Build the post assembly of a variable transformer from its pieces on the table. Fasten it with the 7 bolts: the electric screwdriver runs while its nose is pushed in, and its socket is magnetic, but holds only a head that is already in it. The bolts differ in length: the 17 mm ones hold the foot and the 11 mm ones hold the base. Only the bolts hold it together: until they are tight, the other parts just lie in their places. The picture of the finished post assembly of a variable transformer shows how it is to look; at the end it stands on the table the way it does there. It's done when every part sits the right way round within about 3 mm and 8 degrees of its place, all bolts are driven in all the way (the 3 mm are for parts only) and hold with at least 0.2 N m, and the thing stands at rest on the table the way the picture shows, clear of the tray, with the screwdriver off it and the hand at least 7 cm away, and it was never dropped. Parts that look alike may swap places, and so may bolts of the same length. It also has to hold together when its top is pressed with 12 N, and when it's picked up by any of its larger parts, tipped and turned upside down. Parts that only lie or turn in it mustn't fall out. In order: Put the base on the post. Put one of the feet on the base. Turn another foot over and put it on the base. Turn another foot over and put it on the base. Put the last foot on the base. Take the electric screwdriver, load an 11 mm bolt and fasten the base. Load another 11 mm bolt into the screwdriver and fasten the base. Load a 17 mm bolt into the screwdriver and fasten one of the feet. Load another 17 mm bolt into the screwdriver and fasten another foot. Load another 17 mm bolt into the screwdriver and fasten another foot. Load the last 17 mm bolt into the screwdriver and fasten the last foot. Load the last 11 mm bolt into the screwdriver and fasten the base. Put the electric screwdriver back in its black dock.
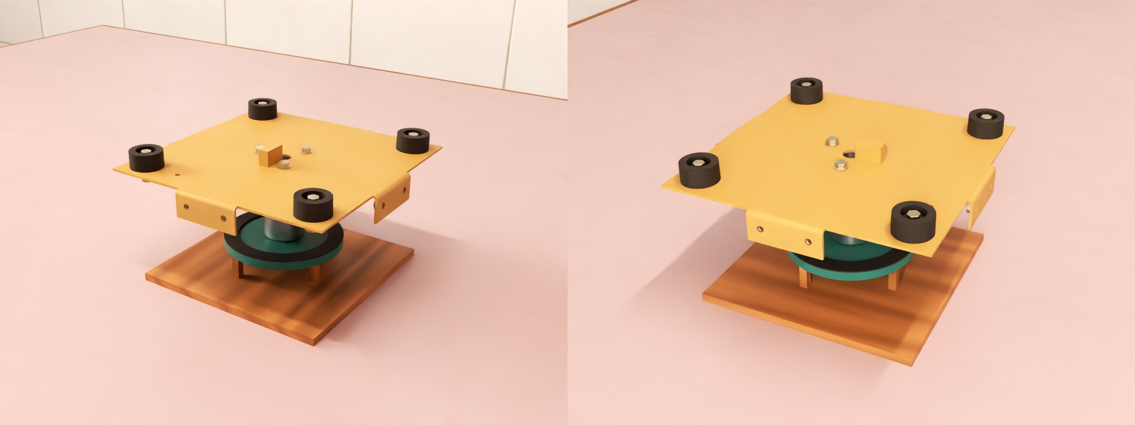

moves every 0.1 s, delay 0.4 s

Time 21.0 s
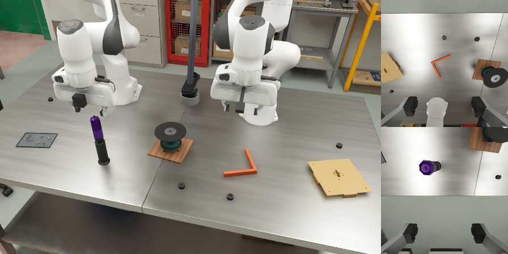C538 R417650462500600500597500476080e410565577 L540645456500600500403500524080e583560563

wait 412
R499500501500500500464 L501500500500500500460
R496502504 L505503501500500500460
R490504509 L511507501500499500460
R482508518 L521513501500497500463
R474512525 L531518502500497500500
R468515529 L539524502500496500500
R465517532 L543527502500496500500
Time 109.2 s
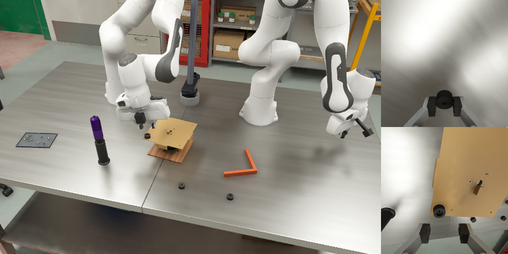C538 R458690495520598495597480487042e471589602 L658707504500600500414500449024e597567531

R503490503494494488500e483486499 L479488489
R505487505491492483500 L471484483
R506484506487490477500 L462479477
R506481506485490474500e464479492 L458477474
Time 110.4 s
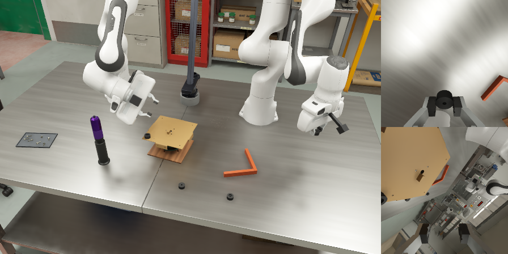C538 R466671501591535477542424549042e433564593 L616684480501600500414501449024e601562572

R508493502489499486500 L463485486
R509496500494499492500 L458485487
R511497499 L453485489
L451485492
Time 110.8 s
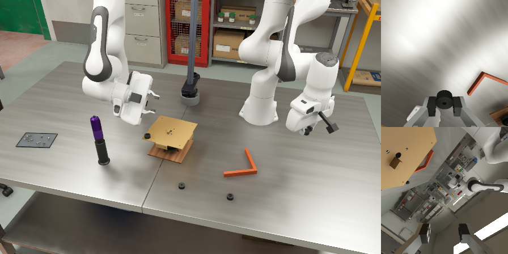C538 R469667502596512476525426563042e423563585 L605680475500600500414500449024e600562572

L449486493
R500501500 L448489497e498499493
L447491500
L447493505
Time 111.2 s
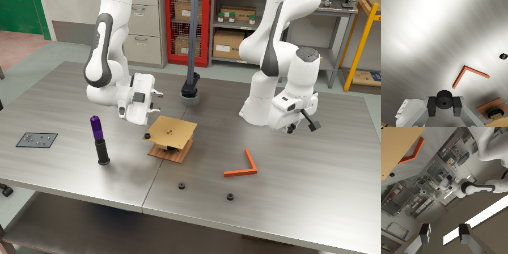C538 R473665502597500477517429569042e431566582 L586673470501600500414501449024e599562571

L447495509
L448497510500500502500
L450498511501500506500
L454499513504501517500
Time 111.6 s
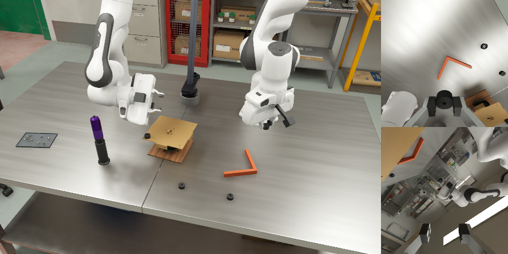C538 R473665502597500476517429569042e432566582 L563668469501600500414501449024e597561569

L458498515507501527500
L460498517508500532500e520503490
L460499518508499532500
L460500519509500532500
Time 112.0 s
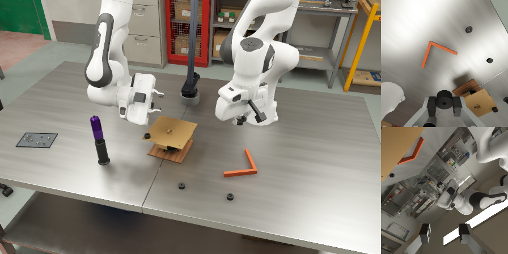C538 R473665502597500476517429569042e432566582 L539667475490599502414493449024e595561566

L459500519509500532500
L458499518508500532500
L458499518508500532500
L458499518509500531500
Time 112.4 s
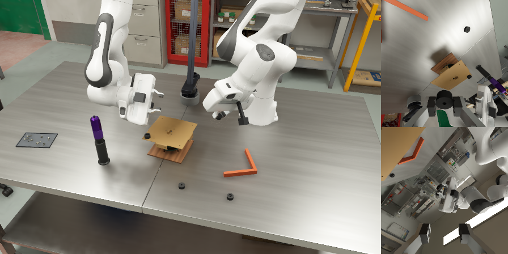C538 R473665502597500476517429569042e432566582 L521666483447584513425461446024e602562560

L458499518509500531500e464498475
L457499519508500530500
L459498517507499528500
L465498513506499524500
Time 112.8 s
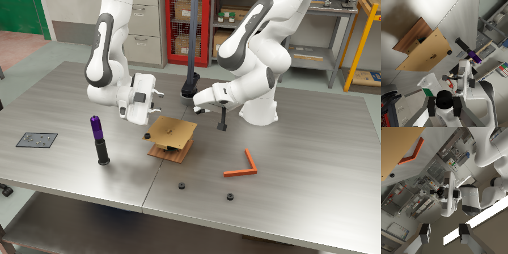C538 R473665502597500476517429569042e432566582 L504666490418553521446440441024e602562551

L473499508504499519500
L481500504
L488501502500499504500
L495501500
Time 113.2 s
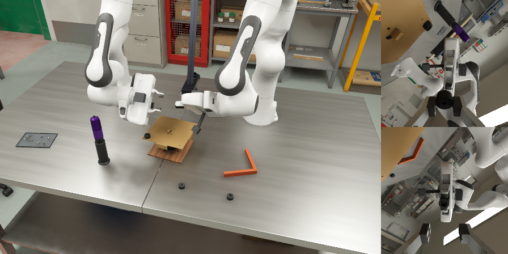C538 R473665502597500476517429569042e432566582 L484665499404510525475430432024e571562545

hold
L500500499
hold
L500500500
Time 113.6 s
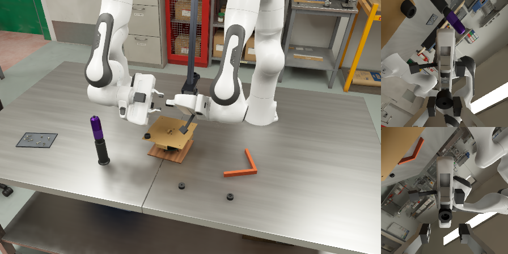C538 R473665502597500476517429569042e432566582 L478665501403500525483429431024e560565546

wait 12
R502500500
R505500499
R509500499
R511500499
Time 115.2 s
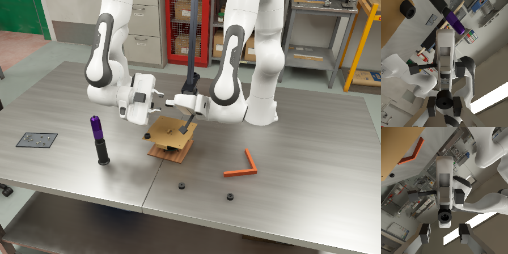C538 R473665502597500476517429569042e432566582 L478665500403500524483429431024e560565546

R510500498
R507500497
R504500498
hold
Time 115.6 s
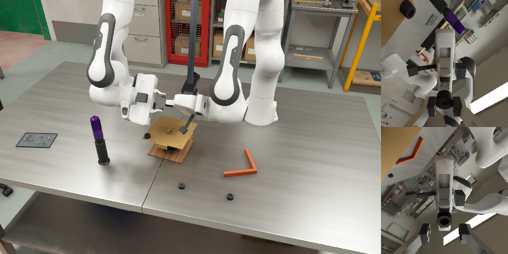C538 R475665501597500477517429569042e432567582 L478665500403500524483429431024e560565546

hold
R500500501500500500460
R500500501500500500460
R500500500500500500460
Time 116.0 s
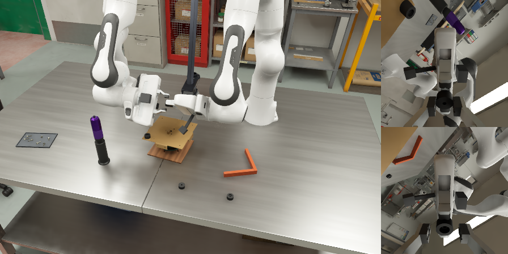C538 R478665500597500477517429569042e434567582 L478665500403500524483429431024e560565546

R500500500500500500461
hold
hold
hold
hold
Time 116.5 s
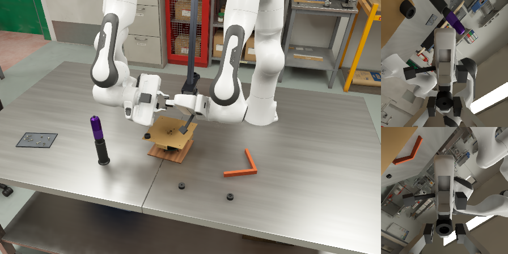C538 R478665500597500476517429569024e434567582 L478665500403500524483429431024e560565546

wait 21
L500500500500500500520
hold
hold
hold
R499500500 L501500500
R494500501 L505500498
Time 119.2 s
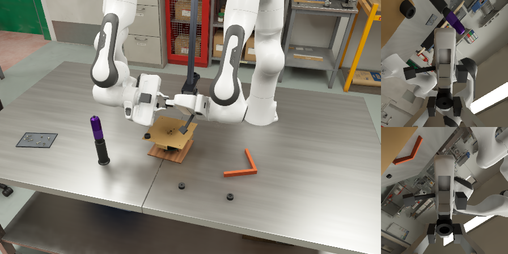C538 R478665501597500476517429569024e434567582 L478665501403500524483429431029e560565546

R488500504500500501500 L512500496
R481502506501500504500 L523500494
R480503508502500508500 L529499492500500500503
R488506508504500512500 L528499492
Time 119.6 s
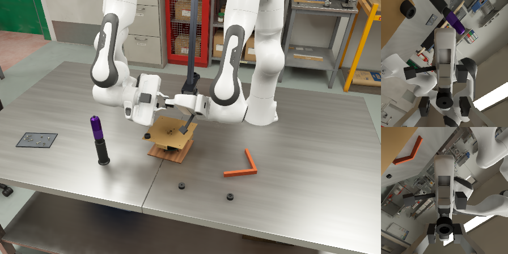C538 R478665501597500477517429569024e434567582 L479665500403500524483429431044e560565546

R495509508504500514500 L524500494
R498509507504499515500 L522500495500501500495
R499508507504499517500 L524500494
R501512511505499522500 L533499491
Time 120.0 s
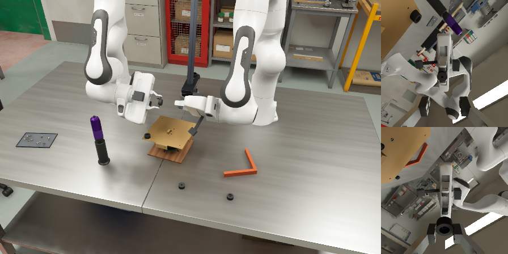C538 R470666504596511476524429567024e415563585 L490665497403500524483429431047e566564544

R501516516507500527500e487500510 L540498490
R501517518507500530500 L544499488
R501516517507500530500 L543500489e500501495
R502517516507499529500 L539500491
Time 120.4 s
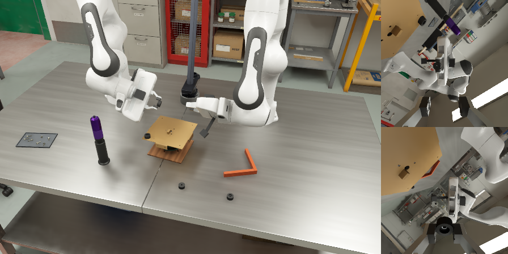C538 R469671508591536478542434562024e394563587 L501665495403500525482429432042e572563542

R502518516506500528500 L532500493
R502517515505500526500e532495510 L522501495
R501515514505500523500 L513500497
R500515514505500522500e525498511 L507500498
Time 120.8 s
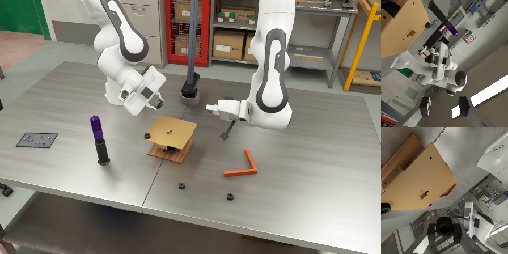C538 R469678515567573485567451556024e397562591 L519665490403500524483429432042e575563540

R500514513505499521500 L503500499
R499514513506499522500e520500503
R498514511505500521500
R498517510505500520500
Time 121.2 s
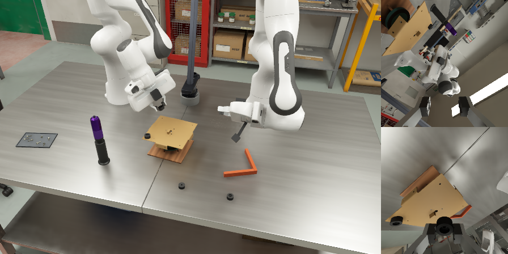C538 R470684520540591490580471553024e406561594 L526665488403500525483429431042e572564538

R499516507504499513500
R499514504
R500508501500500500500
R500504501
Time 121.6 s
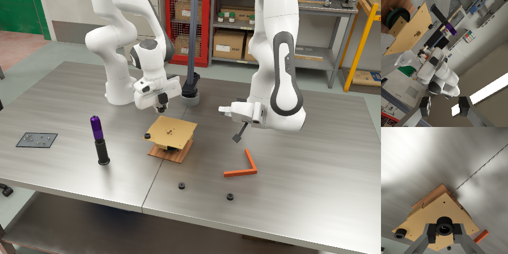C538 R469690525508600498586494551024e415561595 L527665488403500525482429431042e571564538

hold
hold
hold
hold
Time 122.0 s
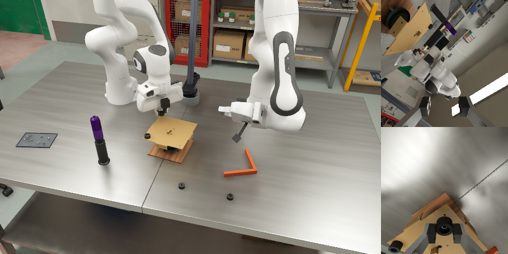C538 R469695527500600500586500552024e420562590 L527665488403500525482429431042e571564538

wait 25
R500501500
R501502499
R501504499
R501504500
R500505500
R500505500
R499504500
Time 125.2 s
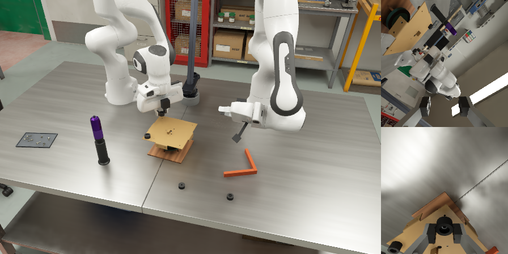C538 R469696527500600500586500552024e421562590 L527665488403500525482429431042e571564538

R500503500
hold
R500502500
hold
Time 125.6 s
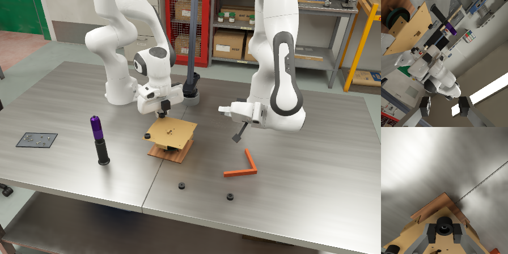C538 R470698527500600500586500552024e422562588 L527665488403500525482429431042e571564538

R500502500
hold
R500502501
hold
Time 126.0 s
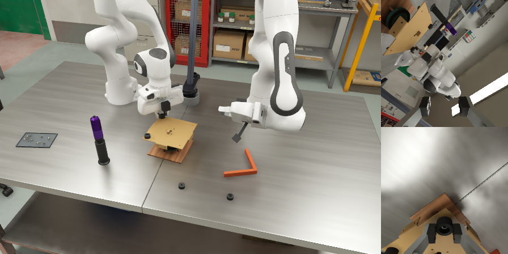C538 R469699527500600500586500552024e423563587 L527665488403500525482429431042e571564538

hold
R500500499500500500515
hold
R500500500
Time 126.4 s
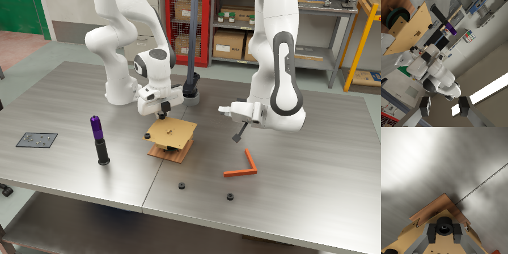C538 R470700527500600500586500552024e423563587 L527665488403500525482429431042e571564538

hold
hold
hold
hold
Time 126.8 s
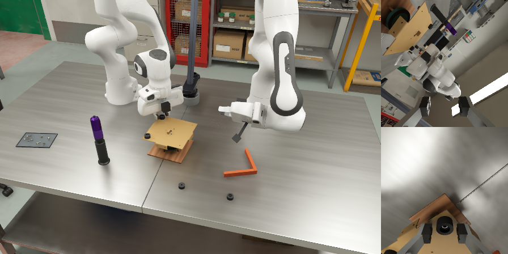C538 R469700527500600500586500552039e423563587 L527665488403500525482429431042e571564538

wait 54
R500498500 L499500499500500499505
R500493500 L497502496499500496500
R498484501 L492505492498500491500
R493473503 L485509486497500485497
R486466506500500500503 L480512479495500479500
R476466512 L478514474493500473500
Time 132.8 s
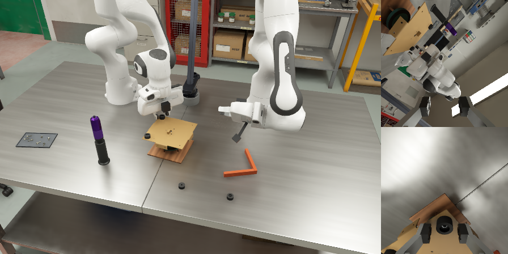C538 R469699527500600500586500552039e422563588 L526665488403503525481429432047e573564539

R468469516499500496500 L477515473492499470500
R467471516497500487500 L477517474491499469500
R473477513497500483500 L480516478491499472500
R484486507498500487500 L486512486494499482500
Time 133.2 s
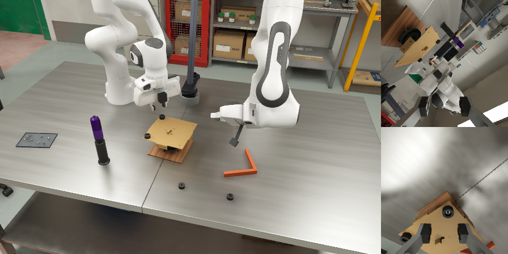C538 R465687529501600500586500552039e414560597 L520669481407526525464433436044e582562541

R492492503499501492500 L492508492496499490500
R494492501499501494500e509504524 L495507495497499493500
R494493501499500494500e539502536 L495506496498499493500
R495496501498500494500e550504537 L496506495498499493500
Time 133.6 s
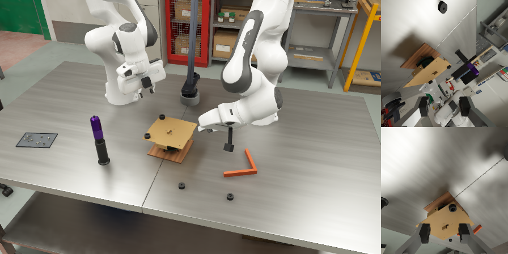C538 R453676535519598495584486552042e393563619 L511676471425563520439446443044e578562543

R495496501498500494500e544508532 L495506495498500494500
R495495501499501494500e538511529 L495506495498500494500
R495494501499501494500e535513526 L496506495498500493500
R495493500498500494500e535515524 L496506495498500493500
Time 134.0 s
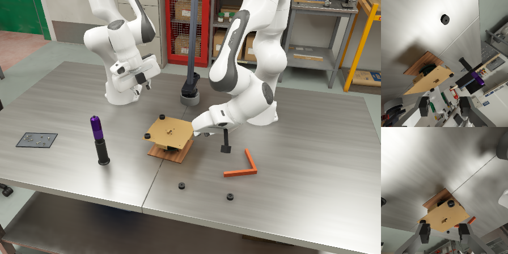C538 R450673536529596494582479553042e395565630 L509679469432572517434451444044e572563543

R491489499497500489500e551524527 L493512492497500489500
R487484497496500483500e577536524 L489520487496500483500
R485480494495501479500e586538506 L486525485494500478500
R484475489494501475500e552512481 L485530482493500475500
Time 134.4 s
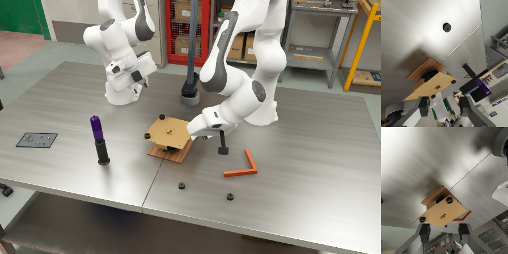C538 R448671536539592491580472553042e416571645 L507681466441579515428457445044e564564544

R483471485493500471500 L482534480493500472500
R484470480493500469500e480461450 L481538479493500473500
R485471475493500469500 L481538479493500477500
R485471471493500469500 L484538482495500486500
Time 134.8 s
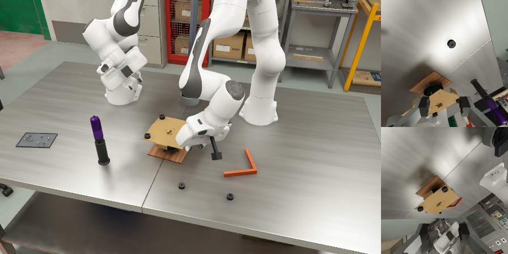C538 R442663533564575484569454556042e445582648 L501691460468594509418477447044e542573546

R485473471494500469500 L488535487
R487476473495500472500 L495526492499500500500
R489480478495500477500 L497517497
R492486484497501484500 L499508499
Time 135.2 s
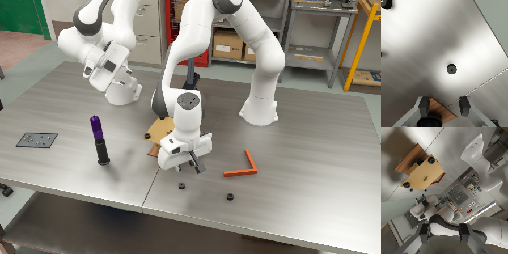C538 R437651525588543478547437562042e438570632 L494705452499600501414500448044e523588547

R494492490499501489500
R497497495
R498500498500500498500
R500500500
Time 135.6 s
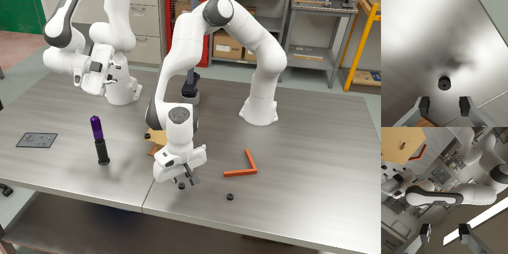C538 R432641514597507476522430568042e420561611 L491716449501600500414501449044e517598543

hold
hold
hold
hold
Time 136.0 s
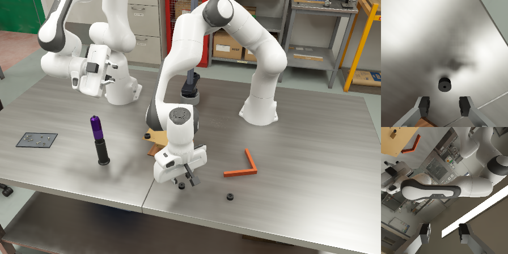C538 R430640512597500476517429569042e415560606 L492716449500600500414500449044e517598543

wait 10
L500502500
L500506499
L500510498
L500513498
L500513499
L500512500
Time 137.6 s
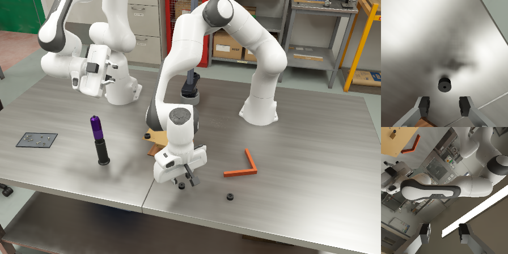C538 R430640512597500476517429568042e415560606 L492717449500600500414500449044e516599543

L500508501
L500503500
hold
L500500500500500500460
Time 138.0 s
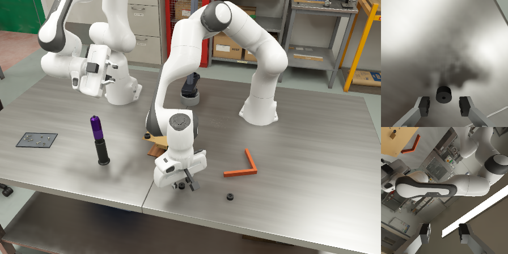C538 R430640512597500476517429568042e415560606 L491722449500600500414500449044e515602541

L500500500500500500460
L500500500500500500460
L500500500500500500462
hold
hold
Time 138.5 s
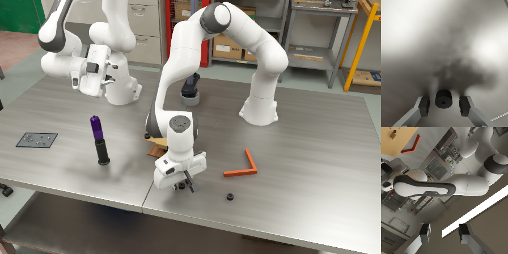C538 R430640512597500476517429568042e415560606 L492723449500600500414500448044e515603540

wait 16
L500499500
R504502499 L500495500
R509505498 L500489499
R517511496 L500478499e504489508
R525517495 L500468500
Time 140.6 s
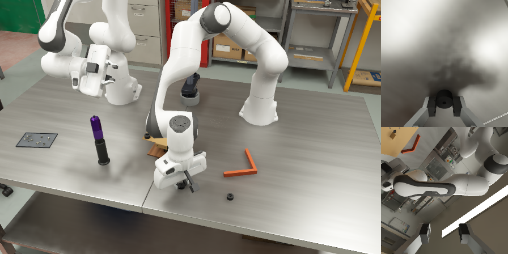C538 R430640512597500476517429568042e415560606 L492723449500600500414500448024e515603540

R532522493 L498462507501500506500
R536524492 L498462514503500513500
R538526491 L496466523505500520500
R539527491 L493470531507500524500e541460500
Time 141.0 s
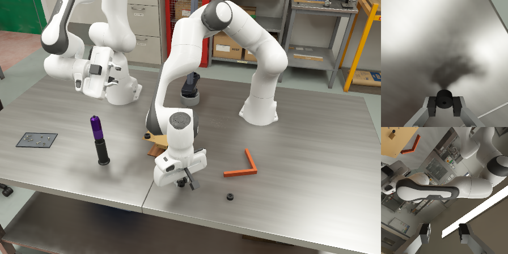C538 R434642511597500476517429568042e415560604 L492718448500600500414500448024e516600542

R540527491 L493473534508500527500
R540525491 L494474533509500528500
R536519491 L495473532509500528500
R530513491 L495472532508501529500
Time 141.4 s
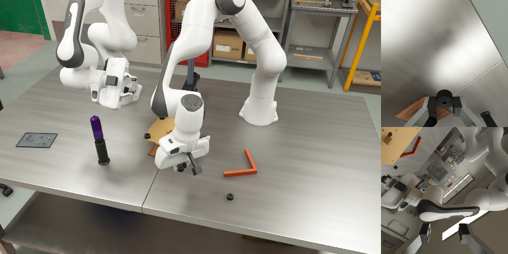C538 R451654507597500476516429569042e411561592 L490701456477597504416483448024e532580545

R522507493 L495471531508501529500
R515504496 L495472531508501529500
R507501498 L495471532508501529500
L496471534508501529500
